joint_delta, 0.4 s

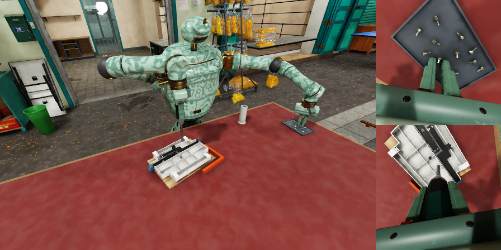R joints 136 50 -106 107 148 -113 12, 492 -243 241, 0 0 -100, -99 17 0, 33. L joints 99 60 -99 70 119 -90 161, 573 476 15, 0 0 -100, -82 -57 0, 11. Torso joints 201. Base. Camera 1079 -452 598, -77 32 -55, 41 91 -5

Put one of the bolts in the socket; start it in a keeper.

R502499500500502499501467 L499500500500500500499498 B500500500
